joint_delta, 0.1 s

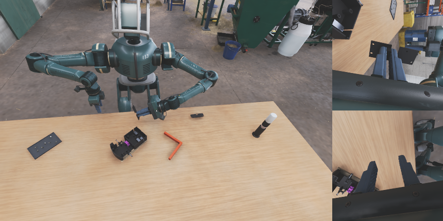R joints 119 62 -108 130 -75 87 156, 339 -229 152, 0 0 -100, -100 0 0, 41. L joints 81 49 -93 113 -40 29 4, 410 -4 152, -1 -94 -35, -35 -32 88, 7. Torso joints 281. Base. Camera 1005 12 863, -64 15 -75, 16 99 6

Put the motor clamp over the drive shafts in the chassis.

R500501500500500499500500 L590465433481432519570498 B500500500
